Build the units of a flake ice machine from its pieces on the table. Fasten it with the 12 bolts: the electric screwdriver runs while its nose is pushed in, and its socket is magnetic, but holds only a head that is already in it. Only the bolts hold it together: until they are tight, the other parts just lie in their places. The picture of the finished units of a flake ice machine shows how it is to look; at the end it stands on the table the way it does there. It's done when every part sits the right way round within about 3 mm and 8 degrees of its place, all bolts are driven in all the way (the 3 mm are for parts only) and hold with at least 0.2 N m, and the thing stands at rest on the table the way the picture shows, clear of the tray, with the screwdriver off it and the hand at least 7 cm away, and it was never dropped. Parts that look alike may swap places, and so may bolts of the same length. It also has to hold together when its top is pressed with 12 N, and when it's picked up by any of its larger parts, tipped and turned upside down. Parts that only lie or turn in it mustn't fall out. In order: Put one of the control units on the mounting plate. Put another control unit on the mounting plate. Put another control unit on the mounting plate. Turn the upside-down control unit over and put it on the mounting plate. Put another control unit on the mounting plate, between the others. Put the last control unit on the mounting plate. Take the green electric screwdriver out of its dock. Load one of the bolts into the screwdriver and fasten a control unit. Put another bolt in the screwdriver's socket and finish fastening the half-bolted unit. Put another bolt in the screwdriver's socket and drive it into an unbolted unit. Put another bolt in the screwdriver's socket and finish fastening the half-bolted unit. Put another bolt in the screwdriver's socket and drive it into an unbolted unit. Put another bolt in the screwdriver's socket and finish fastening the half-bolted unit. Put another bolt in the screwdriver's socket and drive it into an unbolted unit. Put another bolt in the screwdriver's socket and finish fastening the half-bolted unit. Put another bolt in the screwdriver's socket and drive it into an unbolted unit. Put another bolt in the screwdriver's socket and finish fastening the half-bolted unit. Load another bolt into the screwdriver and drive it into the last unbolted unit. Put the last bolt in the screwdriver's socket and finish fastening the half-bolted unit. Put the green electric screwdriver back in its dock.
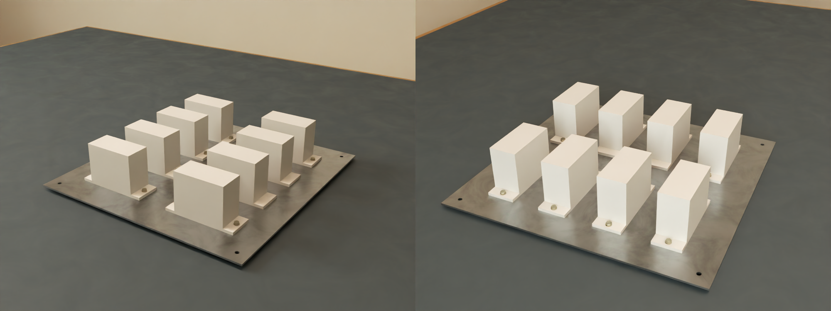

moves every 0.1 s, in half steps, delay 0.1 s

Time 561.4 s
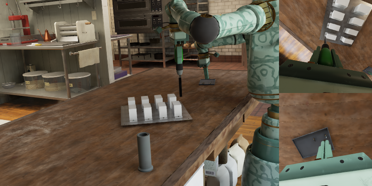C515 R594614737513599493462499407002e661550737 L536557583500600504491496599034e550522512

R479484481491532484500 L539412562514490493500
R477486479491532486500 L540422578516490493500
R477486479491532486500 L540442590516490493500
R477486477489532486500 L543460598516490495500
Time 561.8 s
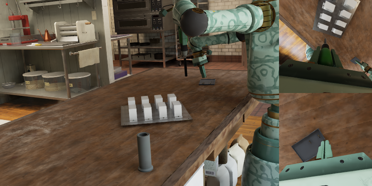C515 R589611732522596481439499421002e649548735 L545539599504599516482485597034e540515525

R475486477487532489500 L541474602516490495500
R473488477487532489500 L537480606516490495500
R473490477487532489500 L535492604516490495500
R473492475485532489500 L533506603518490497500
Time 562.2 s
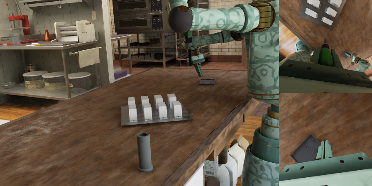C515 R583608727524591467422498438002e640546733 L552535621506596526475476594034e533514544

R473488475486534491500 L531516605518490495500
R473488477486532493500 L529526605518490495500e488542589
R473490475486532493500 L529532605518488497500
R473492473484532493500 L527536603516488497500
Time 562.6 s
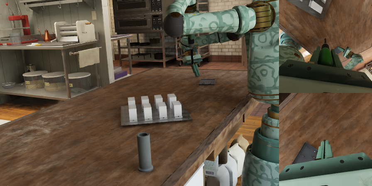C515 R578607722521586453410498456002e636545731 L558540641506593537468467589034e530519558

R475492473484532495500 L527538599516488497500
R475494473484532497500 L526544593518488497500
R473494471482532497500 L522554591518488497500e523574563
R473494471482532497500 L514562589516488497500
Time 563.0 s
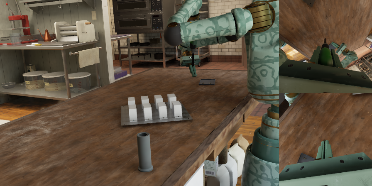C515 R572605717512579439402498479002e633546729 L563549662504588547459458581034e532529574

R475494473486530499500 L510564582516488499500
R479496475488526501500 L507558572516490499500
R485498477490518500500 L507550554512492499500
R489502477494510500500 L504544536
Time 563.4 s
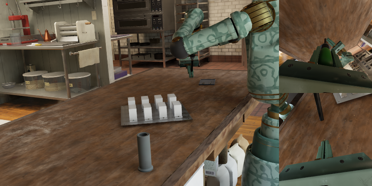C515 R567604711499572430400498500002e634548728 L565563679501583556453451573034e538544585

R495502482 L501528518
L500510506
hold
hold
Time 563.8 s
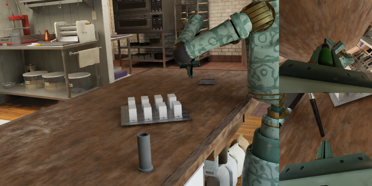C515 R566605708497571429400498502002e635550728 L565568682500582557452450572034e541549587

hold
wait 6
R500498500498502500500
hold
R500500500500500500500
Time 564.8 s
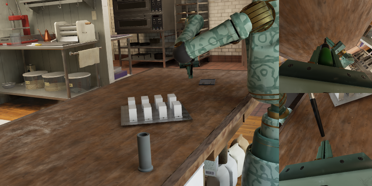C515 R566605708497570429400498503002e635550728 L565568682500582557452450572034e541549587

hold
R502498498
hold
hold
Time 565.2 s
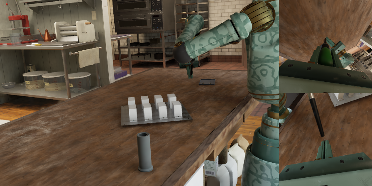C515 R566605708497570429400498503002e635550728 L565568682500582557452450572034e541549587

hold
hold
L502498498502500500500
L504502500
L504506502504498500500
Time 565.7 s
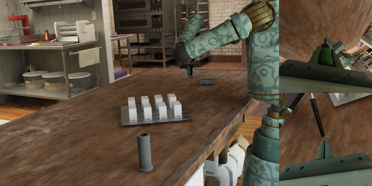C515 R566605708497570429400498503002e635550728 L565568682500582557452450572034e541550587

L502508504
R500498500 L502506504
L500504504
L500504504
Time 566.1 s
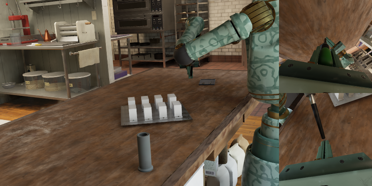C515 R566605708497570429400498503002e635550728 L565570683500581559451449571034e542552587

L500502504
L502500504
L502500502
L502502502
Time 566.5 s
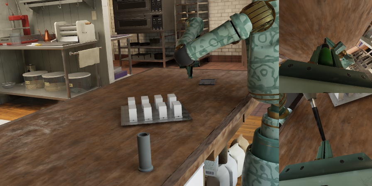C515 R566605708497570429400498503002e635550728 L565571684500581558451449571034e543552588

L502496498
R500496498
hold
hold
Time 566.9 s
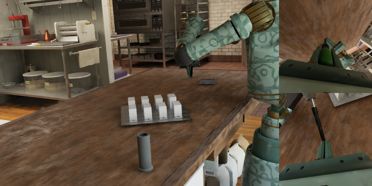C515 R566605708497570429400498503002e635550728 L565571684500581559451449571034e543552588

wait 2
L500500500
L500504504
L502508506
L502510508500500502500
L502508506
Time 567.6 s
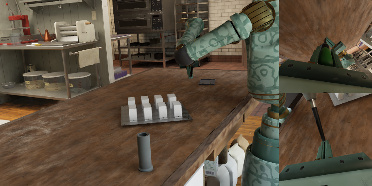C515 R566605709497571429400499503002e635550728 L565572685500581559451449571034e543552588

L500506504
hold
hold
hold
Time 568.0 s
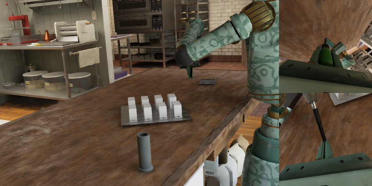C515 R566605709497571430400499503001e635550728 L565572685500581559452448571034e543553588

R500494496 L500500498
L500496496
L500496496
L502496496
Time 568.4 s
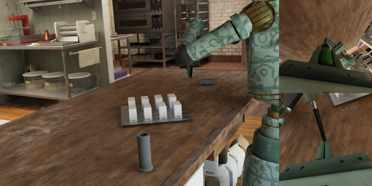C515 R566605709497571429400498503001e635550728 L565572685500581559452449571034e543552588

hold
hold
hold
hold
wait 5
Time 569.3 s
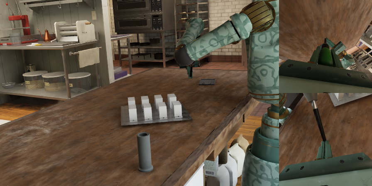C515 R566605708497570429400498503001e635550728 L565571684500581559452448571034e543552588

hold
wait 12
R500498498500500500514
hold
L500496500
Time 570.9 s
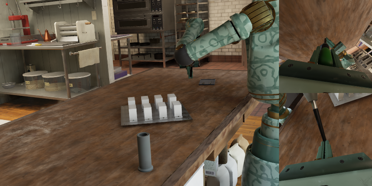C515 R566605708497570429400498503014e635550728 L565572684500581559452449571034e543552588

R502500500 L500494500
hold
L502496498
hold
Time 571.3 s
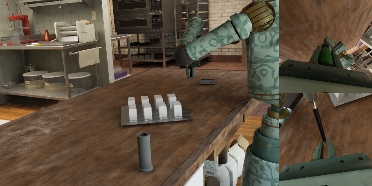C515 R566605708497570429400498503015e635550728 L565571685500581558452449571034e543552588

L502496496
R502498502 L502494494
R505486514 L501478484
R510472532 L499460470
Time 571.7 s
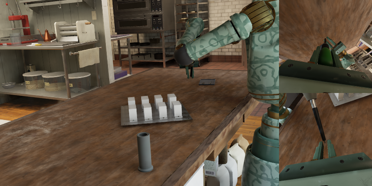C515 R566605709497570429400498503015e635550728 L565571684500581558452449571034e543552587

R518470541506490500500 L496444448494506500500
R528480541512480499500 L489434428486512501500
R532490537518472501500 L478440415480516503500
R534500534520468503495 L470456411476518503500
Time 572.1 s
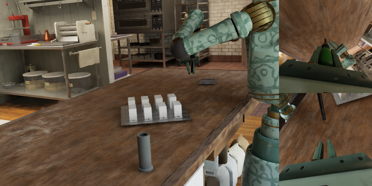C515 R569600716502573432400498496015e635545730 L564560674502584554455452575034e537543582

R533504530520466503500 L462470408474520503500e477448443
R531506531520466503500 L455478404474520505500
R529506531518468505500 L451490400474518505500
R529506531518468507500 L449500398474518505500
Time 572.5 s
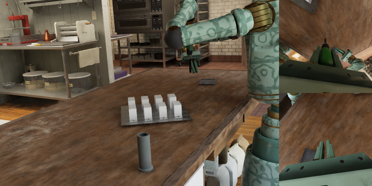C515 R576601724515582445404498472009e636543732 L556554654506592538468466588034e532531570

R531508531518466509500 L449510398474518507500
R531508531518466509500 L447514400474518507500
R531508531516468509500 L447524400472516507500e507494438
R531510529517468511500 L449534402474516509500
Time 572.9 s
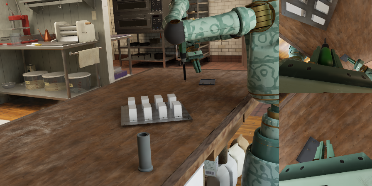C515 R582602731521590461414498449009e640543734 L545556633505598520481482596034e531525555

R531514527515468511500 L451544406476516509500
R529514525515468513500 L458552410478514509500
R529514527515466513500 L468560425484508507500
R529514527513466515500 L481560447
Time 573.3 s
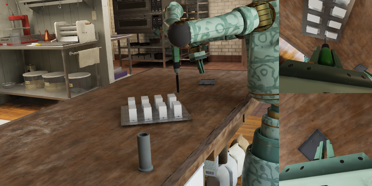C515 R589605737519596479431498427009e651545737 L534566611499600501494499600034e535529539

R527514525513468515500 L490552466
R525518525511468516500 L497540480
R525520523509468516500 L502520492
R523520519509468518500 L502506498
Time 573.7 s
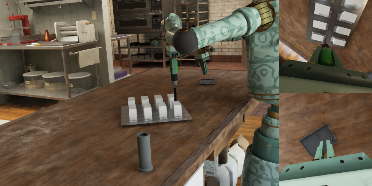C515 R594608742513599490448498414009e659546738 L532576605499600500494500600034e538533535

R519520515509470518500
R513520513507474514500
R508522510502484510500
R508524506500492506500
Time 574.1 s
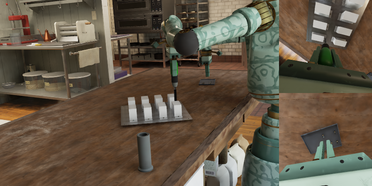C515 R597613746502600498470499404009e669549738 L532577605499600499494500600034e538534534

R506516504
hold
hold
hold
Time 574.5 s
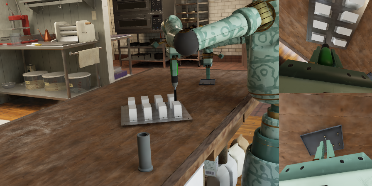C515 R598616747500600498472498404009e670550738 L532577605499600499494501600034e538534534

hold
hold
hold
hold
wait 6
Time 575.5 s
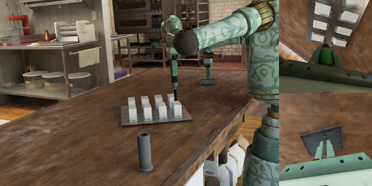C515 R598616747500600498472498404009e670550738 L532577605499600499494501600034e538534534

hold
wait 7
L500500496
L500502494
L500504494
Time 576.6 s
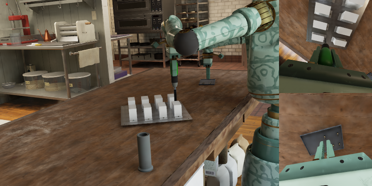C515 R598616747500600498472498404009e670550738 L532578605499600499494501600034e538534534

L500504496
L500502496
L500500498
hold
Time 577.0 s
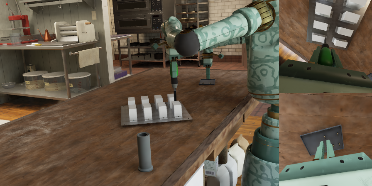C515 R598616747500600498472498404009e670550738 L531579604499600499494501600034e538535533

L500500500
hold
hold
hold
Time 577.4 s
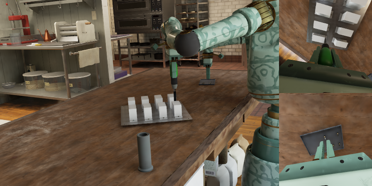C515 R598616747500600498472498404009e670550738 L531579604499600499494501600034e538535533

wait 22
L502498500
L502500500
L500500502
hold
L500500502502500500500
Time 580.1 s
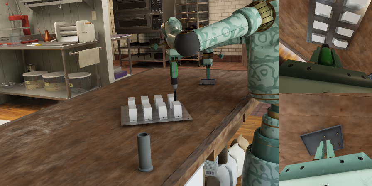C515 R598616747500600498472498404009e670550738 L531579604499600499494501600034e538535534

hold
hold
hold
L500500498
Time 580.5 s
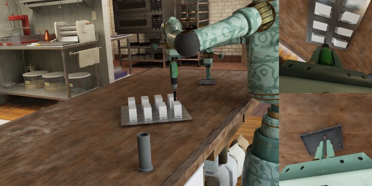C515 R598616747500600498472498404009e670550738 L531579604499600500494500600034e538535533

L502500498
L502500498
L502500498
hold
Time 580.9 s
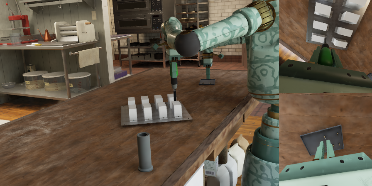C515 R598616747500600498472498404009e670550738 L531579604498600500494500600034e539535533

hold
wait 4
Le496478498
hold
hold
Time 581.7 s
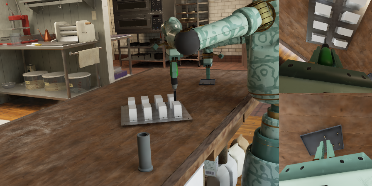C515 R598616747500600498472498404009e670550738 L531579604499600500494500600034e538532532

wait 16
L498500500
hold
L498500500
L498500500
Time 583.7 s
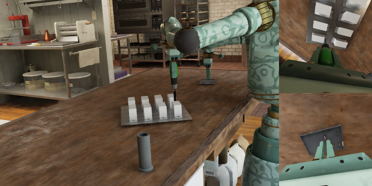C515 R598616747500600498472498404009e670550738 L531579604499600500494500600034e538532533

hold
hold
L502496500
L504498500
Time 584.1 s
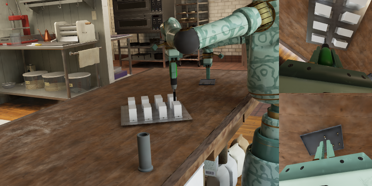C515 R598616747500600498472498404009e670550738 L531580604499600500494500600034e538532533

L504500498
L504500498
L502500498
L502502500
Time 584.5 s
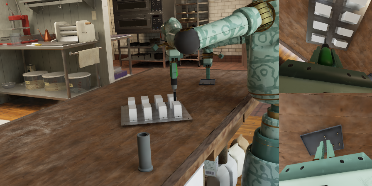C515 R598616747500600498472498404009e670550738 L531580604498600500494500600034e538533532

hold
hold
hold
hold
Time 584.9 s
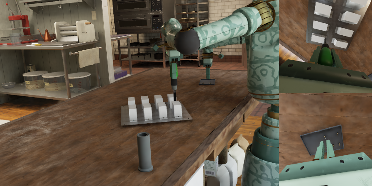C515 R598616747500600498472498404009e670550738 L531580604498600500494500600034e538533532

L502498498
Le498486498
hold
hold
hold
